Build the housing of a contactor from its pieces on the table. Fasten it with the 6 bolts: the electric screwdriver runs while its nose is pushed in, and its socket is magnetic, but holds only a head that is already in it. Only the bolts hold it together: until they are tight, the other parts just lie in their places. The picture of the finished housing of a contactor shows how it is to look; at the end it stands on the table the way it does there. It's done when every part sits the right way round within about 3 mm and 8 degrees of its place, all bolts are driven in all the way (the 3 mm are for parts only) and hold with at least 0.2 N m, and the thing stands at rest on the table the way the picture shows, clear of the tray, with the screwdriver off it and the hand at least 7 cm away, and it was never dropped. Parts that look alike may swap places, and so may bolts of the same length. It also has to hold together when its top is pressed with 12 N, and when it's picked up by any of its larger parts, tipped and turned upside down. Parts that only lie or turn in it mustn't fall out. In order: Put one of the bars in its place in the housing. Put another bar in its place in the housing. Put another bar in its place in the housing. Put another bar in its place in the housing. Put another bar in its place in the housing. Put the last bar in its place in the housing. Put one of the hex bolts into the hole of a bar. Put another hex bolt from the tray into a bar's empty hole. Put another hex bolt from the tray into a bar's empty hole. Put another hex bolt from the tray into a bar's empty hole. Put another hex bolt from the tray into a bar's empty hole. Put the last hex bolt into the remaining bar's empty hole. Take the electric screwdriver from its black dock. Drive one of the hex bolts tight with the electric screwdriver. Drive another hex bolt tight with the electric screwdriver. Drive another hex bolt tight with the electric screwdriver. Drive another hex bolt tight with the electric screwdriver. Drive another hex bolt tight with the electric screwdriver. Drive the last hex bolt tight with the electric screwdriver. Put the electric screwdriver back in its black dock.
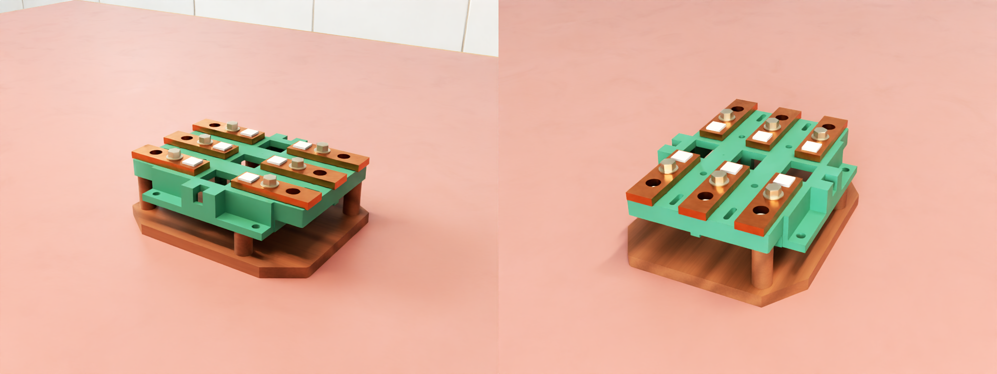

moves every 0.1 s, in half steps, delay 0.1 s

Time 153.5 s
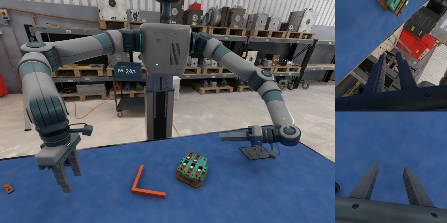C526 R424615339500600502502502400054e380522407 L571609403415534540449427454023e631548454

R355508502500536502500e457496535
R353510505498536501500 Le491502494
R352512507498536501500
R355514510498536500500
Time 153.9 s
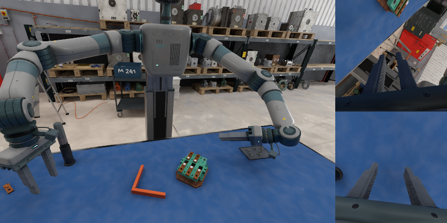C526 R401617338500600502482502402058e371521414 L571609403415534540449427454023e631549454

R358518515500536500505
R360518517500536502500
R362520524500536502500
R365522531500534502497
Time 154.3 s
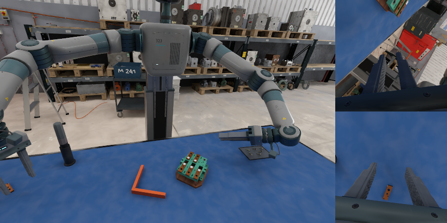C526 R378619340501600502462502407063e366522419 L571609403415535540449427454023e631548454

R377530538500532502500
R394540544498530501500
R423548545498526501500
R449548539500518502500
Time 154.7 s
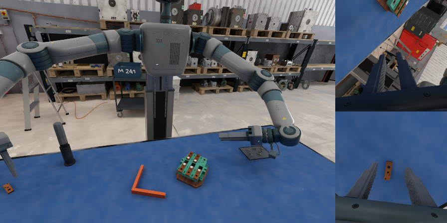C526 R357624345501600501446502416060e362524424 L571609403415535540449427454023e631548454

R473540526500512500500
R490530514
R498520508
hold
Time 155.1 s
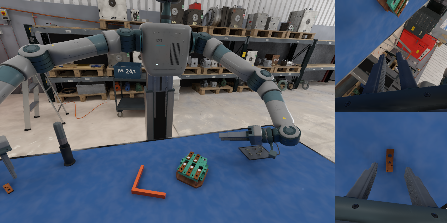C526 R350632350501600501439501421060e361527426 L571609403415535540449427454023e631548453

hold
hold
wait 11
R503496503500500502503
R504496501
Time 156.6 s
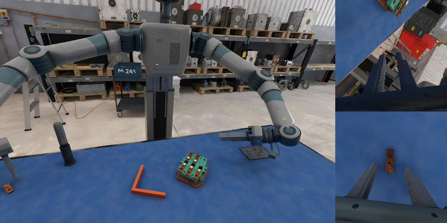C526 R350634350501600501439501421060e362528426 L571609403415534540449427454023e631548453

R506498499500498500495
R508500500500498500500
R511502498500496500492
R513502499
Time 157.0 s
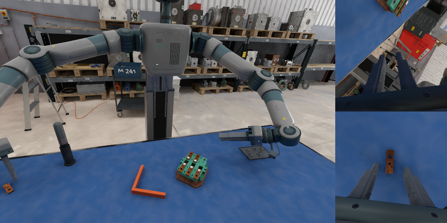C526 R351634350500600501439501421055e362528426 L571609403415534540449427454023e631548453

R515500497500496500497
R515500497500496500500
R514500495500496500496
R514502495500496500500
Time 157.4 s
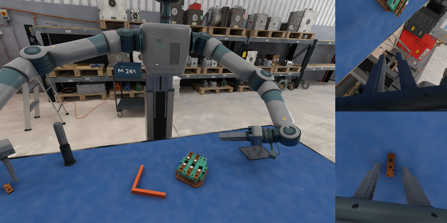C526 R353634349500600501441501419047e362528425 L571609403415534540449427454023e631548453

R514502495500496500496
R515502496500496500500
R515500497498496501496
R515500497498496501500
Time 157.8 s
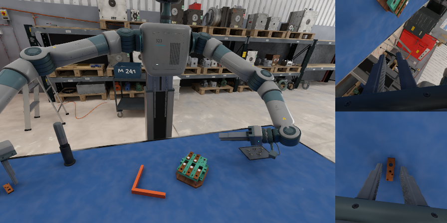C526 R355635348500600501443501418039e364529424 L571609403415534540449427454023e631548453

R513500497500496500496
R514502495500496500500
R514502495500496500497
R515502496500494500500
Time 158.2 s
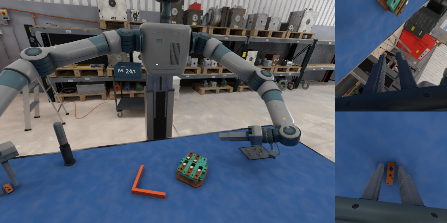C526 R357636347500600501444501417031e364529423 L571609403415534540449427454023e631548453

R515502497
R513504497500496500500
R508506500
R504508499
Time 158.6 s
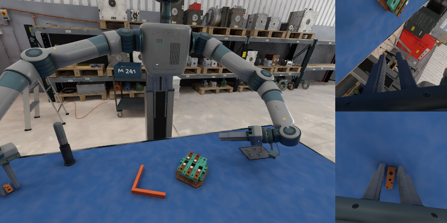C526 R359637346500600501447501415028e366530422 L571609403415534540449427454023e631548453

R502508500498500500503
R501508502
R501506502500500500496
hold
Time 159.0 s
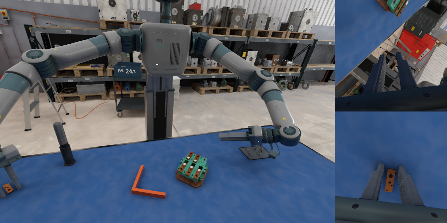C526 R359639346500600501447501415031e366531422 L571609403415534540449427454023e631548453

R501496502
hold
hold
hold
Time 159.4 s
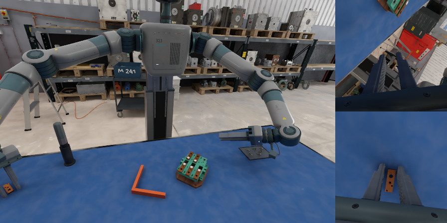C526 R359639346500600501447501415027e367531421 L571609403415534540449427454023e631548453

hold
hold
R501496502498500500482
hold
hold
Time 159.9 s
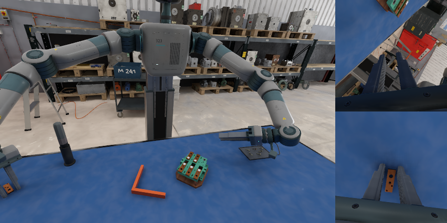C526 R360639346500600501447501415016e367531422 L571609403415534540449427454023e631548453

hold
hold
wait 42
R501492502 L495496503496500501500
R502482500500502500500 L488492505491498504505
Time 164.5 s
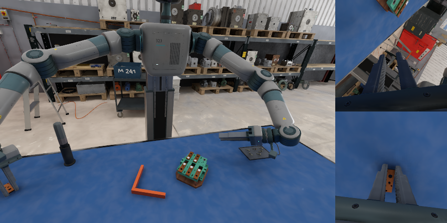C526 R360639346501600501447501415016e366531422 L571609403415534540449427454023e631548453

R507462496501508496500 L471482507477496511500
R515442489504518493500 L454472509465492516500
R531420483508534485500 L435458513447488524500
R546404480512548478500 L420448517434486527505
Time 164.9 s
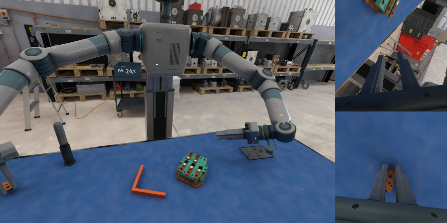C526 R361633345503600502442503418016e366529422 L565606403412534533454419463028e635548458

R570396482515560473500 L407438518423482530500
R587392488517566471500 L397432518416480533504
R604396497522568470500 L391430517414480532500
R612400505526570471500 L389428516412478530500
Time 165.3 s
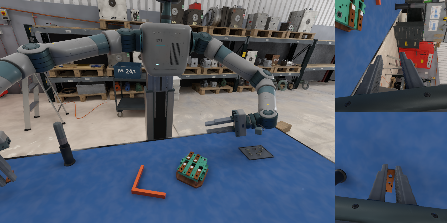C526 R372617341519598506420518442016e367525420 L550597406405529511471404497037e644551473

R620408515530568470500 L387430509411476528500
R628418525534568471500 L386436501413474526500
R633426530536566472500 L390446494420476524500
R637432538540566473500e492486506 L400460488433478521506
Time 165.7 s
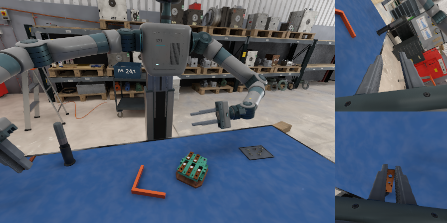C526 R391603343537592510410538481016e365520420 L532586407402515489482410540037e645560485

R638440542544564474500 L415474485451484515500e447572506
R637444546546562472500 L431486487469488509496
R638452552550560473500 L450494492
R637456556552558474500 L468498496493498502500
